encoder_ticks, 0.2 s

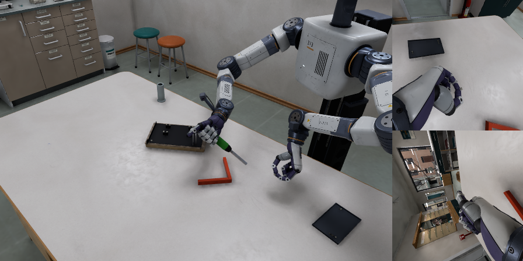R joints 57 19 -79 82 131 15 71, 663 115 238, 28 83 47, 77 9 -63, 0, tips 54 100 78, 22 34 62, 5 29 63, -11 30 68, -28 41 74. L joints 84 54 -119 131 34 -91 -148, 465 262 87, 71 -19 -68, 16 -90 41, 0, tips 19 -40 106, 20 -52 108, 6 -45 62, -10 -43 56, -22 -42 51. Torso joints 673. Base. Camera 1034 867 856, -32 -74 -59, -92 39 0
2701,2265,1150,2976,3539,2223,2855,0,54,100,78,22,34,62,5,29,63,-11,30,68,-28,41,74,3009,2659,694,3542,2430,1016,361,0,19,-40,106,20,-52,108,6,-45,62,-10,-43,56,-22,-42,51,673,0,0,2048

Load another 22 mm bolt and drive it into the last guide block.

2706,2266,1144,2978,3549,2226,2853,0,54,100,78,22,36,61,5,32,59,-11,32,64,-28,41,73,3009,2673,676,3550,2378,1056,331,0,19,-44,104,20,-49,106,6,-45,62,-10,-43,56,-21,-42,51,673,0,0,2048
